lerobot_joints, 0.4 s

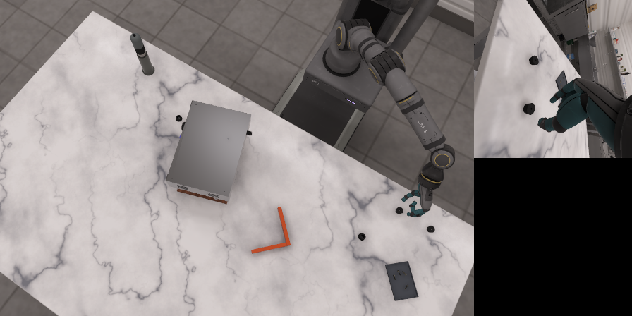R joints -38 51 31 63 -70 51 36, 481 449 824, 29 -31 -90, 72 70 -1, 23, tips 12 15 104, 12 63 105, 5 37 62. Torso joints 406. Base. Camera 993 103 2072, -27 -17 -95, -54 84 0
{"j1.pos": -37.7, "j2.pos": 51.3, "j3.pos": 31.1, "j4.pos": 63.1, "j5.pos": -69.5, "j6.pos": 51.3, "j7.pos": 36.3, "grip.pos": 28, "thumb_x.pos": 12.3, "thumb_y.pos": 14.8, "thumb_z.pos": 104.2, "index_x.pos": 12.5, "index_y.pos": 63.5, "index_z.pos": 105.0, "middle_x.pos": 5.2, "middle_y.pos": 36.6, "middle_z.pos": 62.1, "t1.pos": 406.4, "forward.pos": 0.0, "left.pos": 0.0, "turn_left.pos": 0.0}

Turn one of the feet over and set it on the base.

{"j1.pos": -39.4, "j2.pos": 47.3, "j3.pos": 27.9, "j4.pos": 61.8, "j5.pos": -62.7, "j6.pos": 51.8, "j7.pos": 31.2, "grip.pos": 28, "thumb_x.pos": 12.3, "thumb_y.pos": 14.8, "thumb_z.pos": 104.4, "index_x.pos": 12.4, "index_y.pos": 63.6, "index_z.pos": 105.0, "middle_x.pos": 5.2, "middle_y.pos": 36.2, "middle_z.pos": 62.3, "t1.pos": 359.9, "forward.pos": -0.2, "left.pos": 0.2, "turn_left.pos": 0.0}
